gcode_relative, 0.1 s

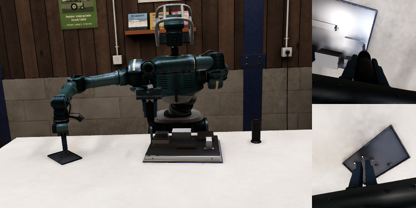R 453 -503 796, -1 0 -100, 94 35 -1, 8. L 419 -111 930, 0 0 -100, -6 -100 0, 33. Base. Camera 1792 35 1279, -97 -8 -21, -8 100 -5

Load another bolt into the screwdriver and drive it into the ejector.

T1 G91 G1 X0.0 Y0.0 Z0.0 A0.0 B0.0 C0.0 S8.9
T2 G91 G1 X-0.1 Y-0.1 Z-0.6 A0.0 B0.0 C0.0 S15.1
